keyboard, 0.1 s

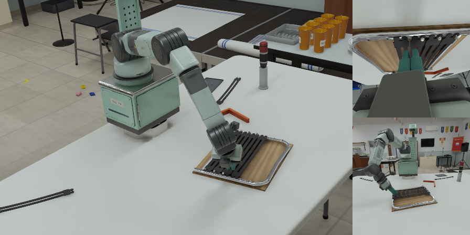R 115 948 1392, 16 84 51, -95 0 31, 6. Camera 1006, -4 47 88, 100 8 0

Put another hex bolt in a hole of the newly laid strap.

> a3 f4 s11 i1 e3 x1
